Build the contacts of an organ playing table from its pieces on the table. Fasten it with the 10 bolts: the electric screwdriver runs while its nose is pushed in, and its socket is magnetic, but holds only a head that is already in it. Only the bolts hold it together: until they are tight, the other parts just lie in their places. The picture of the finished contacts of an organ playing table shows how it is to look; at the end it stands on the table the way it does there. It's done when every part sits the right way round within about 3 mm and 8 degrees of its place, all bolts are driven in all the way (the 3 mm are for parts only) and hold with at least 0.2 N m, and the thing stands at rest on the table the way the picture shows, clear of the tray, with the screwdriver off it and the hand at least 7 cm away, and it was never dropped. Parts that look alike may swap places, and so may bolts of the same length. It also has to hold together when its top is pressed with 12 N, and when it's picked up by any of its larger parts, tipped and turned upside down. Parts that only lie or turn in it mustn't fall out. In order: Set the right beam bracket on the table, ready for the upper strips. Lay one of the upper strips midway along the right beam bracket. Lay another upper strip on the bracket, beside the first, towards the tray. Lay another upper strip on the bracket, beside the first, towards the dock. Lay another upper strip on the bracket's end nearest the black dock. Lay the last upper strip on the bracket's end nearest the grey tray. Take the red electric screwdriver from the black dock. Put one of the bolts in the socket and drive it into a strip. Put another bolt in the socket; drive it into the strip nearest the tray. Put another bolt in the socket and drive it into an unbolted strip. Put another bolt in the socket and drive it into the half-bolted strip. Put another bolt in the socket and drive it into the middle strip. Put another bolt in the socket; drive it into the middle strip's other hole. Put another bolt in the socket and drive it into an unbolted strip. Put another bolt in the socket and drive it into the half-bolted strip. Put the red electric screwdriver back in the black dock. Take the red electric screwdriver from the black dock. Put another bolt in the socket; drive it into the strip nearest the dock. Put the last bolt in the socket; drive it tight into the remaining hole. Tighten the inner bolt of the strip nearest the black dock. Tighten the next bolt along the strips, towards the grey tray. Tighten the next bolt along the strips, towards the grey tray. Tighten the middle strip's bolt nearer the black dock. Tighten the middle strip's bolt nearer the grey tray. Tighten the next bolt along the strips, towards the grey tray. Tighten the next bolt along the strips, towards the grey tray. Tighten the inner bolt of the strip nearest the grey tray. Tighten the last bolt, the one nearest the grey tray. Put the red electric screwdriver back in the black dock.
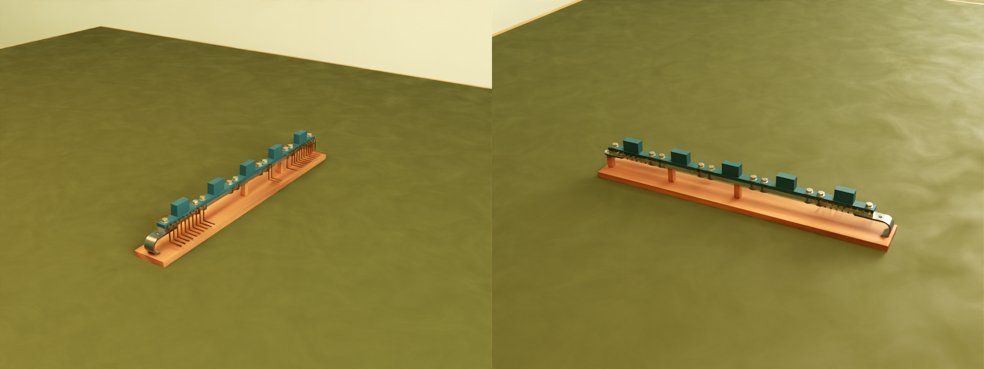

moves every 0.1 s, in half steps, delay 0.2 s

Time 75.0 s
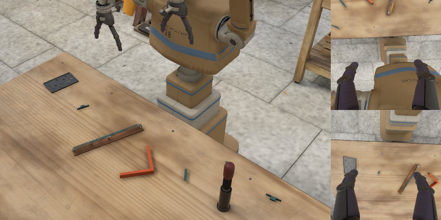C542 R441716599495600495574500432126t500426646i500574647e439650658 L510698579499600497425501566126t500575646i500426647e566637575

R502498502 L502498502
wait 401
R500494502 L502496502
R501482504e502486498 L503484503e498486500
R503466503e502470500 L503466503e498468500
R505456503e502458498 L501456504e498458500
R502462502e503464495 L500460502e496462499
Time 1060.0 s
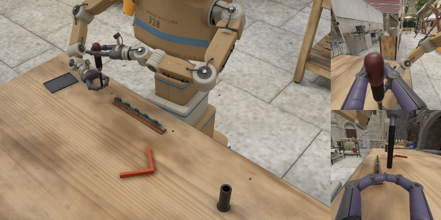C542 R422777596563510423423500436000t500492630i500505631e396733697 L423723602410508543543497590008t500487648i500463657e537723545

R500492490500502502500 Lt512457463i487556487
R501492494500502502500 Lt512457463i487556487
Lt512457463i487556487
Lt512457463i487556487
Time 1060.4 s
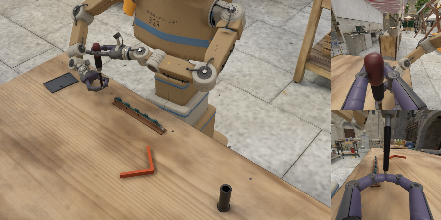C542 R422776593562511422422500438000t500492630i500505631e396734696 L423723602410508543543497590008t500487648i500463657e537723545

Lt512457463i487556487
Lt512457463i487556487
Lt512457463i487556487
Lt512457463i487556487
Lt512457463i487556487
Lt512457463i487556487
Lt512457463i487556487
Lt512457463i487556487
Lt512457463i487556487
Lt512457463i487556487
Lt512457463i487556487
R504494499 Lt512457463i487556488
R506492499 Lt512457463i487556488
R504490499 Lt512457463i487556487
Lt512457463i487558487
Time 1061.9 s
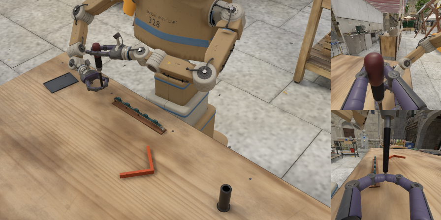C542 R422776593561511422421500438000t500492630i500505631e396734696 L423723602410508543543497590009t500487648i500462657e537723545

R500494500 Lt512457463i487558487
Ri500495497 Lt512457463i487557487
L504496501t512457463i487557487
L504492501t512457463i487557487
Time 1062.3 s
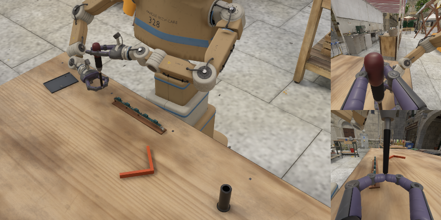C542 R422775593561511422421500438000t500492630i500505631e396733697 L423723602410508543543497590009t500488648i500462657e537723545

L504488501t512457463i487557487
L502482502t512457463i487557487
L502482502t512457463i487557487
Lt512457463i487557487
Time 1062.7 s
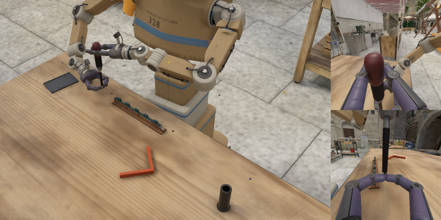C542 R422775593561511422421500438000t500492630i500505631e396733696 L423722602410508543543497590009t500488648i500462657e537723545

Lt512457463i487557487
Lt512457463i487557487
Lt512457463i487557486
Lt512457463i487558486
Lt512457463i487557486
Lt512457463i487556487
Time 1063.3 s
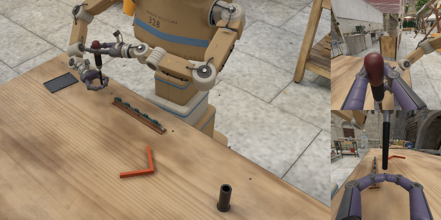C542 R422775593561511422421500438000t500492630i500505631e396733696 L423721603410508543543497590008t500488648i500463657e537722545

Lt512457462i487556487
Lt512457463i487556487
Lt512457463i487556487
Lt512457463i487557487
Lt512457463i487557487
Lt512457463i487557487
Lt512457462i487557487
Lt512457463i487557487
Lt512457463i487557487
Lt512458463i487558487
Lt512457463i487558486
Lt512457463i487558486
Lt512458463i487558486
Lt512457463i487557486
Lt512457463i487557486
Lt512457463i487556487
Lt512457463i487556487
Lt512457462i487556487
Lt512457463i487557487
Lt512457463i487557487
Lt512458463i487557487
Lt512457463i487557487
Lt512457463i487558487
Lt512458463i487558486
Lt512457463i487558486
Lt512457463i487558486
Lt512457463i487557486
Lt512457463i487557486
Lt512457463i487556487
Lt512457462i487556487
Lt512457463i487556487
Lt512457463i487556487
Lt512458463i487557487
Lt512457463i487557487
Lt512457463i487557487
Lt512458463i487557487
Lt512457463i487557487
Lt512457463i487557487
Lt512458463i487557487
Lt512457463i487557487
R503496503 Lt512457463i487557487
R502496508 Lt512458463i487557487
R501496514 Lt512457463i487557487
R502494518 Lt512457463i487557486
R501496516 Lt512458463i487558486
R500496510 Lt512457463i487557486
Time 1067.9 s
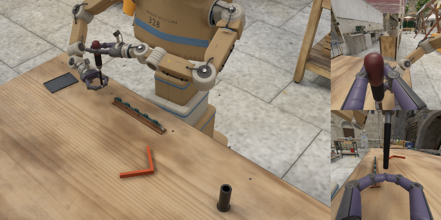C542 R422775594561511422421500438000t500492630i500505631e396733698 L423721602410508543543497590008t500487648i500462657e537722545

Lt512457463i487556487
Lt512457463i487556487
Lt512457463i487556487
Lt512457463i487556487
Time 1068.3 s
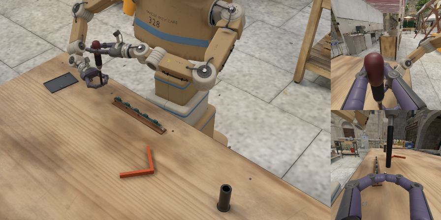C542 R422774597561511422421500438000t500492630i500505631e396732699 L423721603410508543543497590009t500487648i500462657e537722545

Lt512457463i487557487
Lt512457463i487557487
Lt512457463i487557487
Lt512457463i487557487
Lt512457463i487557487
Lt512457463i487557487
Lt512457463i487557487
Lt512457463i487557487
Lt512457463i487557487
Lt512457463i487557487
Lt512457463i487558486
Lt512457463i487558486
Lt512457463i487558486
Lt512457463i487557486
Lt512457463i487557486
Lt512457463i487557487
Lt512457463i487556487
Lt512457463i487556487
Lt512457463i487557487
Lt512457463i487557487
Lt512457463i487558487
Lt512457463i487558486
Lt512457463i487558486
Lt512457463i487558486
Lt512457463i487557486
Lt512457463i487557486
Lt512457463i487556487
Lt512457463i487556487
Lt512457463i487556487
Lt512457463i487557487
Lt512457463i487557487
Lt512457463i487557487
Lt512457463i487557487
Lt512457463i487557487
Lt512457463i487558487
Lt512457463i487558486
Lt512457463i487558486
Lt512457463i487558486
Lt512457463i487557486
Lt512457463i487557486
Lt512457463i487556487
Lt512457463i487556487
Lt512457463i487556487
Lt512457463i487556487
Lt512457463i487557487
Lt512457463i487557487
Lt512457463i487557487
Lt512457463i487557487
Lt512457463i487557487
Lt512457463i487557487
Lt512457463i487557487
Lt512457463i487557487
Lt512457463i487557486
Lt512457463i487557486
Lt512457463i487557486
Lt512457463i487556487
Lt512457463i487555487
Lt512457463i487555487
Lt512457463i487556487
Lt512457463i487556487
Lt512457463i487556487
Lt512457463i487556487
Lt512457463i487556487
Lt512457463i487555488
Lt512457463i486555488
Lt512457463i486555488
Lt512457463i486556488
Lt512457463i486556488
Lt512457463i486556488
Lt513457463i487557487
Lt512457463i487557487
Lt513457463i487557487
Lt512457463i487556487
Lt513457463i487556487
Lt512457463i487556487
Lt513457463i486556487
Lt512457463i486556488
Lt513457463i486555488
Lt512457463i486556488
Lt513457463i486557487
Lt512457463i487557487
Lt513457463i487558487
Lt512457463i487556487
Lt512457463i487556487
Lt512457463i487556487
Lt513457463i486556487
Lt512457463i486556487
Lt513457463i486556487
Lt512457463i486555488
Lt513457463i486555488
R503496497 Lt512457463i486555488
R505494493 Lt513457463i486556488
R506492489 Lt512457463i486556488
R505492485500500498500 Lt513457463i486556487
R504492489 Lt512457463i486557487
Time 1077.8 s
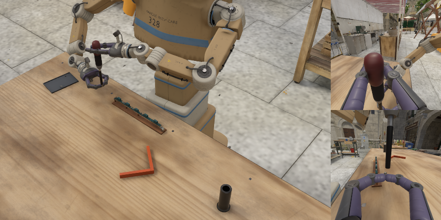C542 R422774595561511422421500438000t500492630i500505631e396732699 L423721603410508543543497590009t500487648i500462657e537722545

R503492493 Lt513457463i486557487
Lt513457463i486556487
L504496501t513457463i486555487
Lt512457463i486555488
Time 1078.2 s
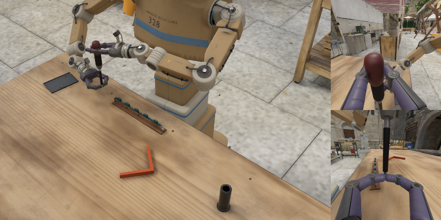C542 R422773593561510422421500438000t500492630i500505631e396733697 L423721602410508543543497590008t500487648i500463657e537722545

Lt513457463i486555488
Lt512457463i486555488
Lt513457463i486556488
Lt513457463i486556488
Lt513457463i486557487
Lt513457463i486557487
Lt513457463i486557487
Lt513457463i486556487
Lt513457463i486556487
Lt513457463i486556487
R504494501 Lt513457463i486556487
R505490503 Lt513457463i486555488
R502490502 Lt513457463i486555488
Lt513457463i486555488
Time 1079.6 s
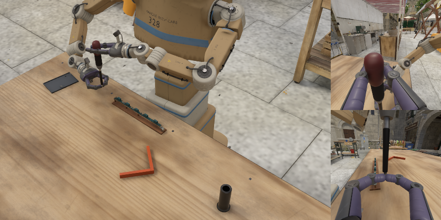C542 R422773593561510422421500438000t500492630i500505631e396733698 L423721602410508543543497590008t500487648i500463657e537722545

Lt513457463i486556488
Lt513457463i486556488
L504494501t513457463i486556487
L504490501t513457463i486557487
L502484500t513457463i486557487
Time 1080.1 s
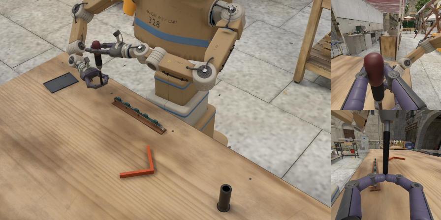C542 R422772593561510422421500438000t500492630i500505631e395732698 L423721602410508543543497590009t500487648i500462657e537722545

L502480500t513457463i486556487
L502482502t513457463i486555487
Lt513457463i486555488
Lt513457463i486555488
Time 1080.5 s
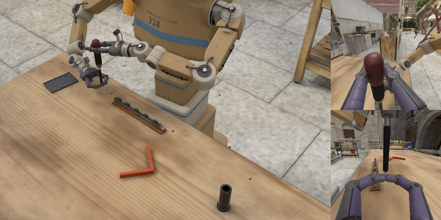C542 R422772593561510422421500438000t500493629i500504630e395732698 L423719602410507543543497590008t500487648i500463657e537721545

Lt513457463i486555488
Lt513457463i486556488
Lt513457463i486556488
Lt513457463i486557487
Lt513457463i486557487
Lt513457463i486557487
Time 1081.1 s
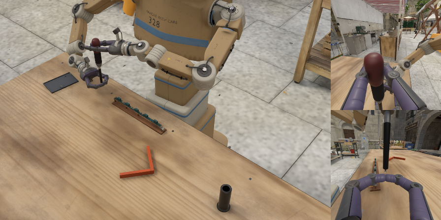C542 R422772593561510422421500438000t500493629i500504630e395732698 L423718603410508543543497590008t500487648i500463657e536720544

Lt513457463i486556487
Lt513457463i486556487
Lt513457463i486556487
Lt513457463i486556487
Lt513457463i486555487
Lt513457463i486555488
Lt513457463i486555488
Lt513457463i486555488
L506496499t513457463i486556488
R504498499 L513496493t513457463i486556488e509492492
R509498496502500502500 L524494487t513457463i486557488
R525498484505500505500 L545496470t513457463i486557487
R543498472508498509500e491498477 L564500454t513457463i486557487
